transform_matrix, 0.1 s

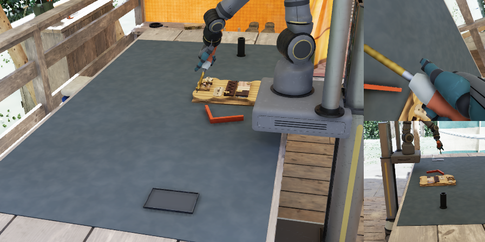R 352 -80 220, -41 -24 -88, 86 -41 -30, 0, tips 57 79 65, 17 26 67, 4 21 56. Base. Camera 33 1505 831, 24 -85 -46, -97 -26 -4
matrix: 0.286 0.865 -0.413 0.352 0.882 -0.406 -0.239 -0.080 -0.374 -0.296 -0.879 0.220; gripper: 0.000; thumb: 0.057 0.079 0.065; index: 0.017 0.026 0.067; middle: 0.004 0.021 0.056
base: 0.000 0.000 0.000

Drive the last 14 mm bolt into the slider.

matrix: 0.287 0.864 -0.414 0.345 0.783 -0.460 -0.418 -0.126 -0.552 -0.204 -0.809 0.238; thumb: 0.054 0.080 0.068; index: 0.018 0.025 0.060; middle: 0.005 0.025 0.051
